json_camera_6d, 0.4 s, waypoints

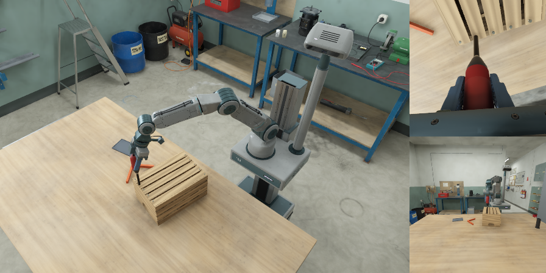R -317 126 1383, -33 78 53, 44 62 -65, 37. Base. Camera 1351, 2 -73 -68
{"arm": {"position": [-0.317, 0.126, 1.383], "rotation": [0.838, -0.015, 0.545, 0.435, 0.621, -0.652], "gripper": 0.037}, "base": [0.000, 0.000, 0.000]}

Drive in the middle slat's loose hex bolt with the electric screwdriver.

{"arm": {"position": [-0.316, 0.129, 1.386], "rotation": [0.839, -0.019, 0.544, 0.436, 0.622, -0.650], "gripper": 0.027}, "base": [0.000, 0.000, 0.000]}
